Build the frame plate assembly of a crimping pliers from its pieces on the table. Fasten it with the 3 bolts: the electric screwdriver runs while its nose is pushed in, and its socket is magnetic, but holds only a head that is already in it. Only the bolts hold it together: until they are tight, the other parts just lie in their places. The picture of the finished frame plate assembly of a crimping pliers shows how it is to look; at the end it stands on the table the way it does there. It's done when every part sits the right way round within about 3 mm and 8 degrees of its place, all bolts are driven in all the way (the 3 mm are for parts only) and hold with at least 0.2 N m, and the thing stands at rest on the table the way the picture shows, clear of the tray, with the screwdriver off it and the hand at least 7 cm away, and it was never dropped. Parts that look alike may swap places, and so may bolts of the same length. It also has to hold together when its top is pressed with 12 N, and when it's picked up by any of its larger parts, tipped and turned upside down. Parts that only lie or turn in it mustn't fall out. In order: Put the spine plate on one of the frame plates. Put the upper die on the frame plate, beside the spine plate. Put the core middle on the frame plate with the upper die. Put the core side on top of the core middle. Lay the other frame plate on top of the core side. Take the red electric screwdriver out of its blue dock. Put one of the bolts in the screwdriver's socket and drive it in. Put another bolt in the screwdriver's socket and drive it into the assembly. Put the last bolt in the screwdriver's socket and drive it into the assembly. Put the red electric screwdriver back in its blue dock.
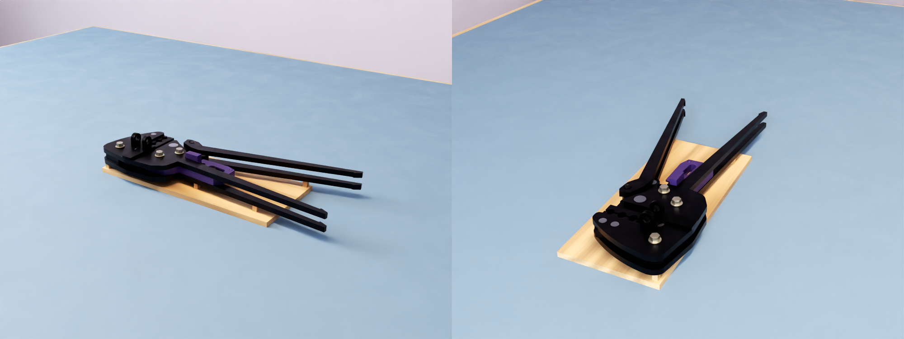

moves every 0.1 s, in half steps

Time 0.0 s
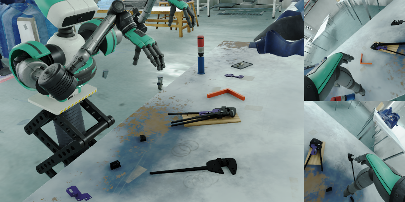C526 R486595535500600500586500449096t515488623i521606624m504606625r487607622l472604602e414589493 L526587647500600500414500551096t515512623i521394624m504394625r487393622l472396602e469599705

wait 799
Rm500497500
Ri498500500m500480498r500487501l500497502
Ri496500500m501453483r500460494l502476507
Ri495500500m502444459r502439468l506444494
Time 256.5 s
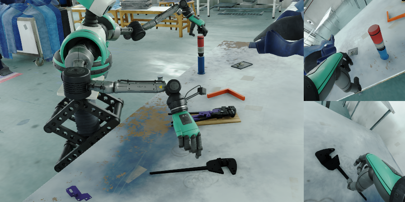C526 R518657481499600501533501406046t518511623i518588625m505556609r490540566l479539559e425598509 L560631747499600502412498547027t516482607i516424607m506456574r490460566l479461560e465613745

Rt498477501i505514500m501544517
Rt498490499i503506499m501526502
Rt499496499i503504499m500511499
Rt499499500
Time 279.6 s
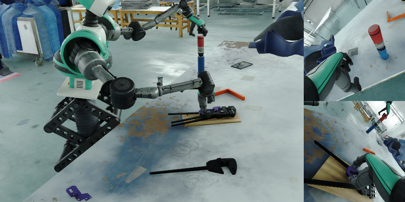C526 R542669573508600504505496600030t516526624i523571625m507570625r490543556l478542551e460619527 L561632747499600502412498547027t516482607i516424607m506456574r490460566l479461560e465613745

hold
Rm498485494
hold
hold
hold
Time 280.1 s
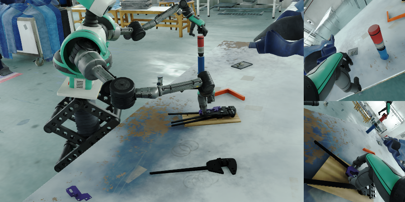C526 R542669573508600504505496600030t516526624i524571625m506570625r490543556l478542551e460619527 L560631747499600502412498547027t516482607i516424607m506456574r490460566l479461560e465613745

hold
hold
Rt502529490
Rm500485494
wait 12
R500500498502500504500t501529490
R500502498501500508500
R500504500501498508500
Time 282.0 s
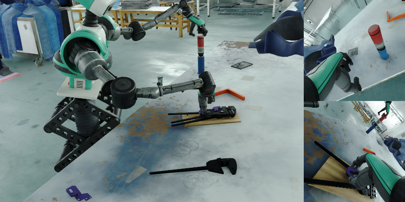C526 R542669572505600504505496600030t515526624i524570625m506570625r490543556l478542551e461619528 L560631747499600502412498547027t516482607i516424607m506456574r490460566l479461560e465613745

R500504500
hold
R500502500t503529490
hold
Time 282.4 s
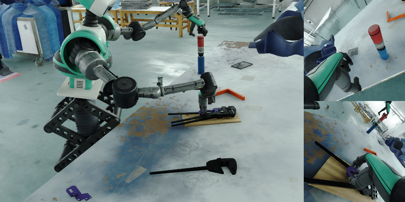C526 R542669572503600504504495600030t515525624i524570625m506570625r490543556l478542551e462619529 L560631747499600502412498547027t516482607i516424607m506456574r490460566l479461560e465613745

hold
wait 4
R500502500
hold
hold
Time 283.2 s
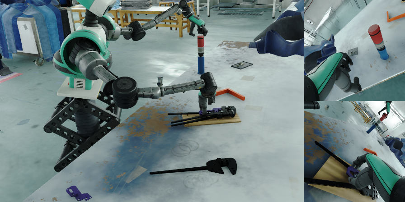C526 R542670573503600504504495600029t515526624i524570625m506569625r490543556l478542551e462620529 L560631747499600502412498547027t516482607i516424607m506456574r490460566l479461560e465613745

hold
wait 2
Re497514506
hold
Rt503529489i498484496m500485495
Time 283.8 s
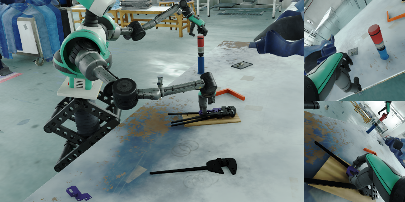C526 R542670573504600505504495600026t516528624i524569625m506568624r490543556l478542551e462621530 L560631748499600502412498547027t516482607i516424607m506456574r490460566l479461560e465613745

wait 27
Rm499485494
hold
hold
hold
Rt502516495i499491498m500491497
Rt500502500i500499500m500499500
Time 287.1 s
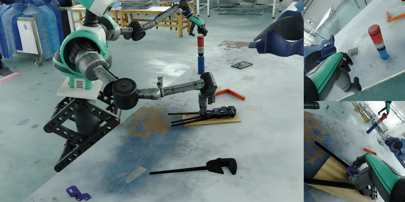C526 R542670573504600505504495600026t516528624i524569625m506568625r490543556l478542551e462621530 L560631748499600502412498547027t516482607i516424607m506456574r490460566l479461560e465613745

Rt500499500i500501500m500501500
Rt500499500i500502500m500502500
R498502500t500497500i500503500m500503500
Rt500495500i500504500m500504500r500499501l500500501
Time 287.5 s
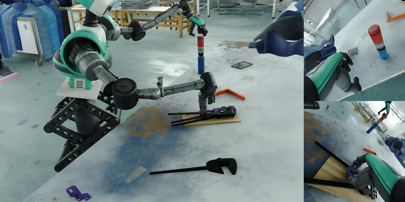C526 R542670572504600504504495600030t515526624i524571626m506570625r490543556l478542551e462621530 L560631747499600502412498547027t516482607i516424607m506456574r490460566l479461560e465613745

R500502500t500494500m500504500r500498505l500498504
Rt500493500i500501500r500499505l500498505
Rt499492501m500501500r500499505l500498505
Rr500499505l500499504
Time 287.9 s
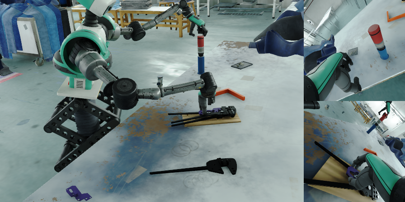C526 R542670573503600504504496600035t516524624i524574626m506574625r490542561l479539556e462621530 L560632748499600502412498547027t516482607i516424607m506456574r490460566l479461560e465613745

R500494496t499492501r500499505l500500503
R501478494t499492501
R501462494
R498456496t498493501
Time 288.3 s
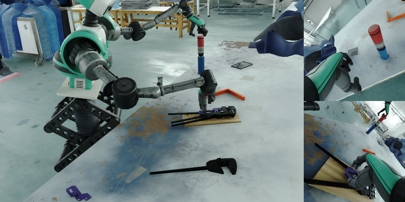C526 R542666572503600504504496600040t515519625i524574626m506574625r490541565l478539559e462620530 L561632747499600502412498547027t516482607i516424607m506456574r490460566l479461560e465613745

R498462498t499496500
Rt500502500
Rt501504499
hold
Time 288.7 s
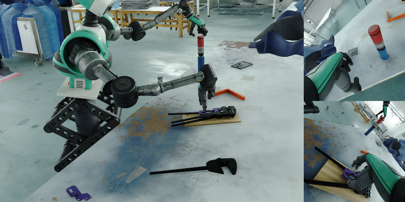C526 R542661572504600504504496600041t515517625i524574626m506574625r490541566l478539559e462619529 L560631747499600502412498547027t516482607i516424607m506456574r490460566l479461560e465613745

R500498500t500503500l500500501
R500498500t500501500
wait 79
Ri500501500m500499500
Rt500493501i499508501m500490495
Rt500482501i496520501m499479482
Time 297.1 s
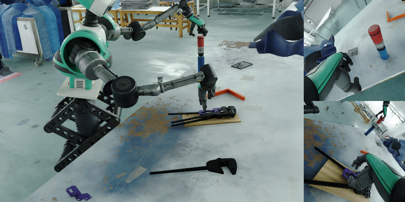C526 R542661572503600504504495600040t515519625i524576626m506571624r490541566l478539560e462619529 L560631747499600502412498547027t516482607i516424607m506456574r490460566l479461560e465613745

Rt500473500i495526500m500472463
Rt500475498i494523497m501480457
Ri495513497m501492471
hold
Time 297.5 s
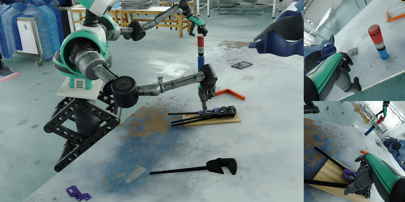C526 R542661572503600504504495600069t515490624i517604624m506543579r490541566l478539560e462619529 L560631747499600502412498547027t516482607i516424607m506456574r490460566l479461560e465613745

Rm500500496
hold
hold
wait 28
Re499522512
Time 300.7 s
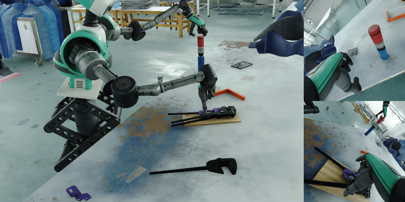C526 R542661572503600504504495600072t515488623i516606624m506543575r490541566l478539560e462619529 L560631747499600502412498547027t516482607i516424607m506456574r490460566l479461560e465613745

Re499540522
Re501544526
Re503542529
Re504542533
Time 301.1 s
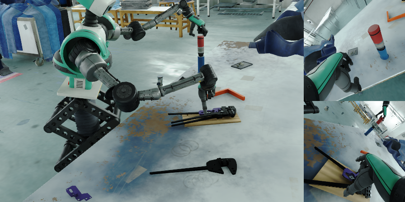C526 R542661572504600505504495600072t515488623i516606624m506543575r490541566l478539560e462627534 L560632747499600502412498547027t516482607i516424607m506456574r490460566l479461560e465613745

Re506540537
Re507538541
Re507536543
Re509530543
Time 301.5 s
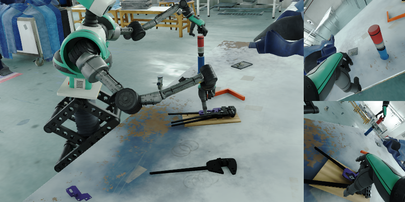C526 R542661572504600505504495600072t515488623i516606624m506543575r490541566l478539560e464636542 L560631747499600502412498547027t516482607i516424607m506456574r490460566l479461560e465613745

R500500500498500500500
hold
hold
hold
hold
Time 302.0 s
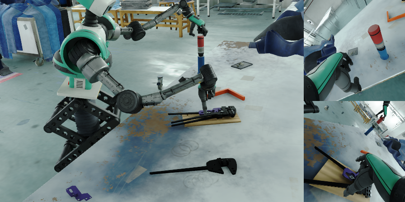C526 R542661572504600504505496600072t515488623i516606624m506543575r490541566l478539560e464638546 L560631747499600502412498547027t516482607i516424607m506456574r490460566l479461560e465613745

R500498502
hold
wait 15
R498498496500502500500t500501501i499498501 L500494500
R494492483500508500500 L498480500
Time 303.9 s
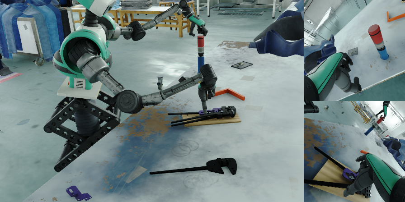C526 R542661572504600504505496600071t515488623i515605624m506543575r490541566l478539560e464638545 L561631748499600502412498547027t516482607i516424607m506456574r490460566l479461560e465613745

R490484467500516500500 L498464500
R482478448500524502500 L498446500
R476474433500530502500 L500442500
R474478425502536500500e457508469 L500450500
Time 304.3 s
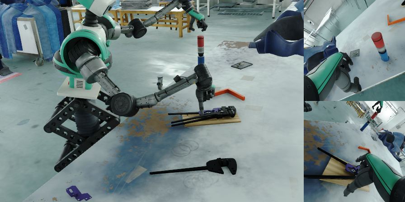C526 R539657562504600503521496598069t515489623i515604624m506543575r490541566l478539560e458638540 L560621748499600502412498547027t516482607i516424607m506456574r490460566l479461560e468608745

R475480421502538500500t500506501i500493501 L500464498
R475482421500538502500t500511501i500487501 L500482500
R475484421500538504500t500513501i500486497
R475488421500538502500i500488491
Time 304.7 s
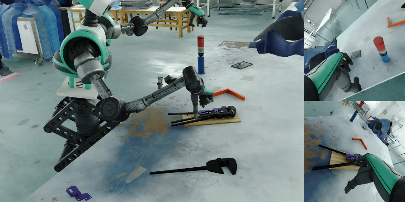C526 R533653545503600503548496588053t515499626i515591625m506543575r490541566l478539560e449639533 L560617748499600502412498547027t516482607i516424607m506456574r490460566l479461560e469605744

R473492418500538502500i501489484
R473494416500538502500t500501497i501489486
R473496416500538502500t500504493i501490491
R475496419498536502500t500510485i501490497
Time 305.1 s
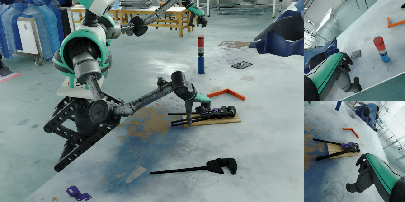C526 R528652527503600503571496571039t515505623i516576608m506543575r490541566l478539560e440639528 L560617748499600502412498547027t516482607i516424607m506456574r490460566l479461560e469605744

R475496421498536502500t501511484i501494500
R475500421500538502500t501510488i501496500
R473502420500538502500t501510495
R473504418500538502500t501507499e478504496
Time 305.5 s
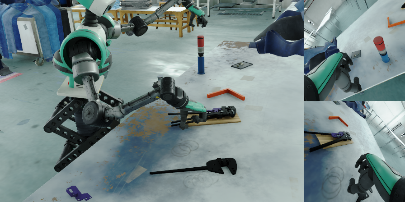C526 R523652510502600502587497548022t516519607i517569608m506543575r490541566l478539560e433639526 L560617748499600502412498547027t516482607i516424607m506456574r490460566l479461560e469605744

R475502419498538502500t500504499i501493498m500500498r500500499l501500499
R475506421500538502500t500510497i502486494m500500497r500500497l501500497
R475508421500538502500t501516494i503482491m500500497
R473510416498538502500t501500500i499506502m500500501r500500502l500500501
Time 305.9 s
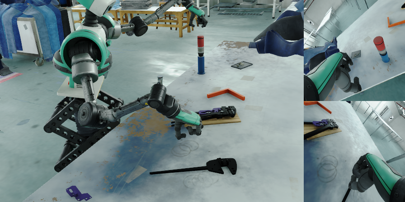C526 R517653493502600502598498522004t517531604i519556602m506543572r490541563l479539557e430639524 L561617748499600502412498547027t516482607i516424607m506456574r490460566l479461560e469605744

R473508416498538502500r500500502
R475512419500538502500r500500502
R477514421500538502500m500500501r500500501
R478516425498536502500
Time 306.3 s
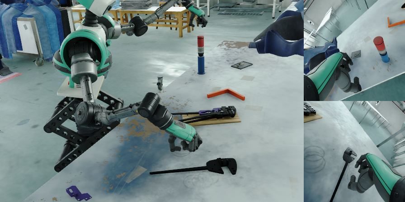C526 R512656475501600502600499494015t518525606i517568607m506543574r490541566l479539560e428637523 L560617748499600502412498547027t516482607i516424607m506456574r490460566l479461560e469605744

R480516429498534502500
R481518437498530502500
R484520446498526502500
R487520458500520500500
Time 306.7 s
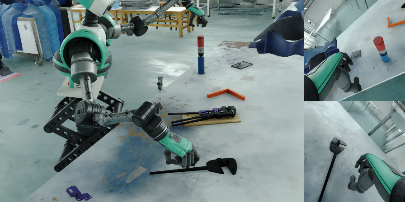C526 R508660461500600501596501472016t518525606i517568607m506543574r490541566l479539560e428635522 L560617748499600502412498547027t516482607i516424607m506456574r490460566l479461560e469605744

R491514471500514500500
R496506485
R498500496
hold
hold
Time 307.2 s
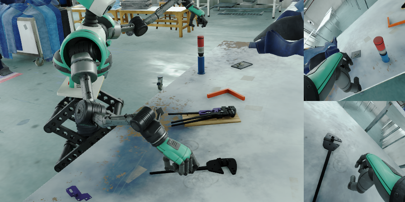C526 R507661457500600501594501466016t518525606i517568607m506543574r490541566l479539560e428635521 L560617748499600502412498547027t516482607i516424607m506456574r490460566l479461560e469605744

R500500500
B500501498
B501504491
B503509478
B504515463
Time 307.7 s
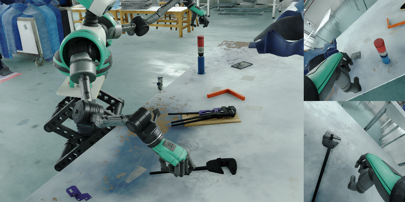C526 R502662456500600501593501463016t518525606i517568607m506543574r490541566l479539560e425635522 L564617744499600502413498550027t516482607i516424607m506456574r490460566l479461560e473605743

B506521450
B507525440
B509528432
B510530427
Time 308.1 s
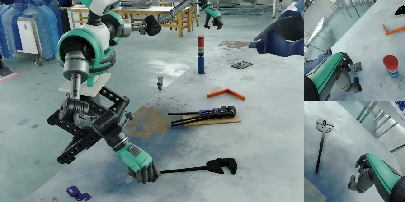C526 R473661451500600501585501448016t518525606i517568607m506543574r490541566l479539560e409635530 L583617725499600502423498564027t516482607i516424607m506456574r490460566l479461560e493605740

B510531424
B509531425
B509529430
B508526438
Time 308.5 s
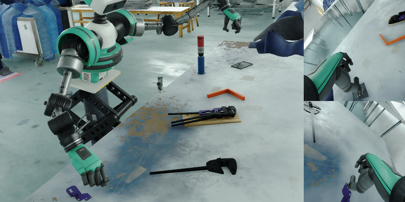C526 R436661453500600501572500431016t518525606i517568607m506543574r490541566l479539560e390635543 L603617696500600502439498579027t516482607i516424607m506456574r490460566l479461560e518605730

B506522447
B505517459
B503511473
B501505488
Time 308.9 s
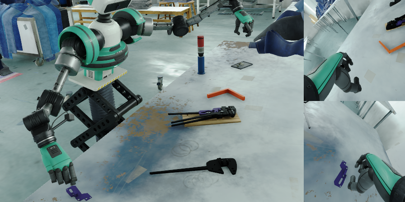C526 R415661457500600501563500422016t518525606i517568607m506543574r490541566l479539560e381635552 L611617678500600503449498586027t516482607i516424607m506456574r490460566l479461560e531605722

hold
hold
hold
hold
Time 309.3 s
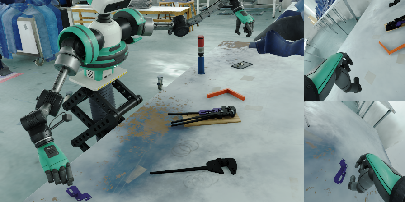C526 R414662457500600501562501422016t518525606i517568607m506543574r490541566l479539560e380635553 L611617677500600503449498586027t516482607i516424607m506456574r490460566l479461560e531605721

hold
hold
hold
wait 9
R500502500
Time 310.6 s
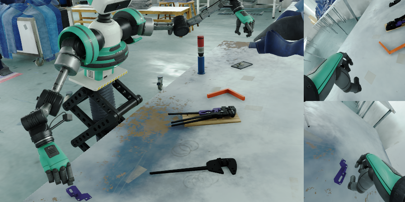C526 R414662457500600501562501422016t518525606i517568607m506543574r490541566l479539560e380635553 L611617677500600502449498586027t516482607i516424607m506456574r490460566l479461560e531605721

R502512500
R504522498
R508534497
R511538495500498500500
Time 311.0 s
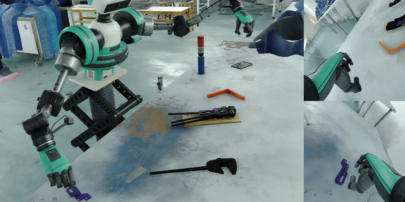C526 R415666457500600501562501422016t518525606i517568607m506543574r490541566l479539560e381636553 L611617677500600502449498586027t516482607i516424607m506456574r490460566l479461560e531605721

R509532495
R504522496
R502512500
hold
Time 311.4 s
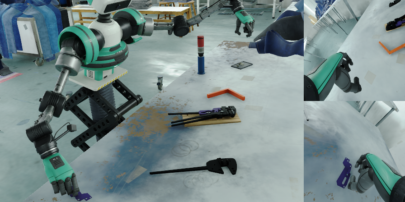C526 R416671456500600501563501422016t518525606i517568607m506543574r490541566l479539560e383637553 L611617677500600502449498586027t516482607i516424607m506456574r490460566l479461560e531605721

hold
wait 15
R500500500
R504508500
R510518503
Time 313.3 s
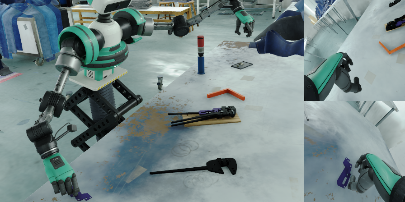C526 R417672456500600501563501422016t518525606i517568607m506543574r490541566l479539560e383637554 L611617677500600502449498586027t516482607i516424607m506456574r490460566l479461560e531605721

R511524505
R509524505
R507520505
R506516505
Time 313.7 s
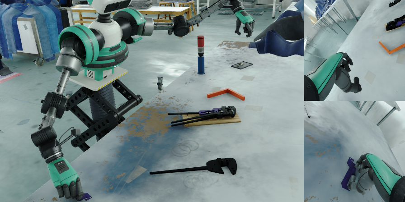C526 R419677457500600501563501422016t518525606i517568607m506543574r490541566l479539560e384639555 L611617677500600502449498586027t516482607i516424607m506456574r490460566l479461560e531605721

R504510502
hold
hold
hold
Ri499501501
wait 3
R500504500i499502502
hold
hold
R500504500500500502500t500501500i500500501
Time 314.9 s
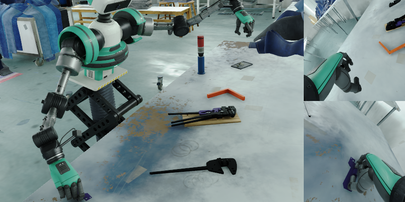C526 R419678458501600501563500422015t518525606i517568607m506543574r490541566l479539560e384639555 L611617677500600502449498586027t516482607i516424607m506456574r490460566l479461560e531605721

hold
Rt500503499i501497499m500500499r500500499l500500499
Rt500506498i501494498m500500497r500500497l500500497
R498504502t500509498i501491497
